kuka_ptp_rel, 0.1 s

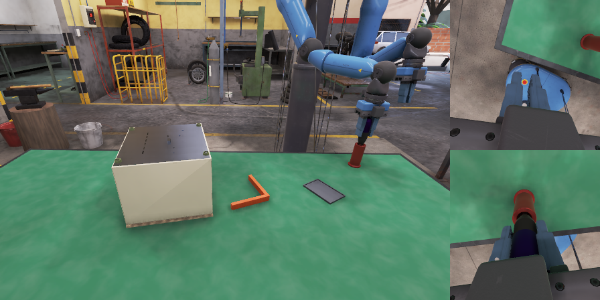R joints -40 32 56 0 -88 30, 491 135 147, -1 0 -100, 18 -98 0, 31. L joints 16 -9 130 0 -112 0, 372 302 252, 15 5 -99, 28 -96 0, 12. Torso joints 802. Base. Camera 1379 -281 492, -88 -13 -46, -15 99 1

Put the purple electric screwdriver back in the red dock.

R: PTP_REL {A1 0.00, A2 0.11, A3 -0.83, A4 0.00, A5 0.72, A6 0.00}
R: GRIP(21.4)
